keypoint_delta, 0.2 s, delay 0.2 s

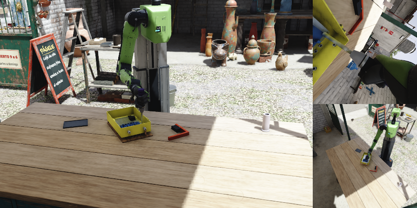R -125 631 1607, -36 10 -93, 93 10 -35, 0, tips 36 65 103, 19 36 71, 5 34 70, -9 30 65. Base. Camera 1590, -1 37 93, 100 3 0

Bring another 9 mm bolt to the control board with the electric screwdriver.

R500500507501500499501500499t498509493i502509483m500508487r499511489 B500500500
